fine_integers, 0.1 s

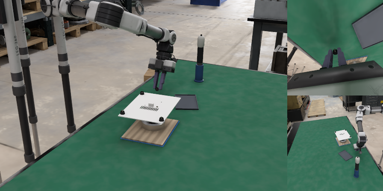R 680 116 52, 1 -44 -90, 100 3 0, 16. Base. Camera 1331 -1240 670, -43 81 -40, 88 47 -1
67981,11645,5213,19417,19934,-4491,1588,0,0,0

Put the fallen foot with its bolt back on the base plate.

69716,9481,8987,20675,21046,-2585,1001,9,-12,-1
